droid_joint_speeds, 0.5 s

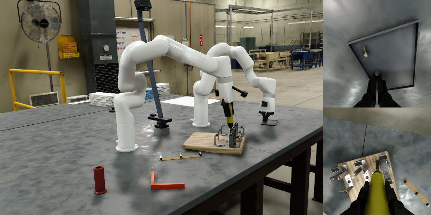R joints -8 18 50 106 -18 56 38, 508 1 213, 11 6 -99, 19 -98 -4, 33. L joints -55 22 7 123 10 47 36, 382 640 31, 1 -26 -97, 100 3 0, 3. Camera 1361 -1286 538, -71 68 -19, 69 72 -4

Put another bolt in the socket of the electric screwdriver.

[0.05, 0.06, -0.02, -0.07, -0.02, 0.07, 0.02, 1.00, 0.00, 0.00, 0.00, 0.00, 0.00, 0.00, 0.00, 1.00]
